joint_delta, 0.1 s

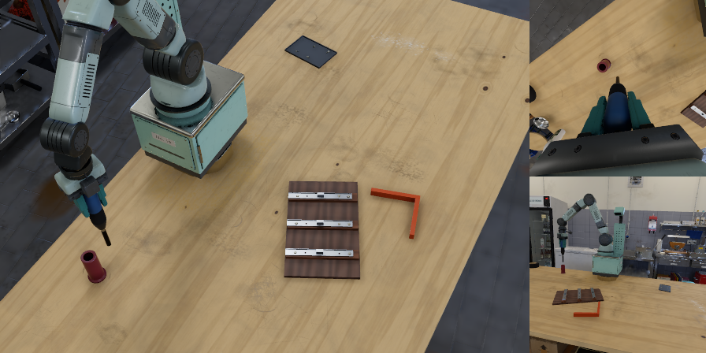R joints 87 20 5 114 -3 46 -61, 54 -446 290, 0 -1 -100, 32 95 -1, 36. Camera 917 -1001 1465, -37 53 -77, 86 51 -6

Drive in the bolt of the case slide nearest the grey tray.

R427470495549504483642464
